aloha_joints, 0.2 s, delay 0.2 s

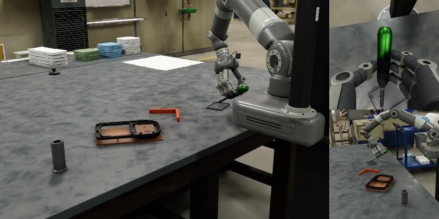R joints 20 55 -18 73 -27 100 -144, 501 -317 94, -50 12 -86, 23 97 0, 24, tips 0 -26 175, 30 21 178, 0 22 178, -30 22 178. Torso joints 706. Base. Camera -533 1065 542, 70 -64 -30, -68 -73 -1
[0.355, 0.955, -0.319, 1.267, -0.472, 1.751, -2.511, 0.16, 0.000, -0.026, 0.175, 0.030, 0.021, 0.178, 0.000, 0.022, 0.178, -0.030, 0.022, 0.178, 0.706, 0.000, 0.000, 0.000]

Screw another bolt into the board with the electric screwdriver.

[0.354, 0.976, -0.314, 1.237, -0.474, 1.765, -2.510, 0.06, 0.000, -0.004, 0.167, 0.030, 0.008, 0.173, 0.000, 0.010, 0.174, -0.030, 0.009, 0.174, 0.706, 0.000, 0.000, 0.000]
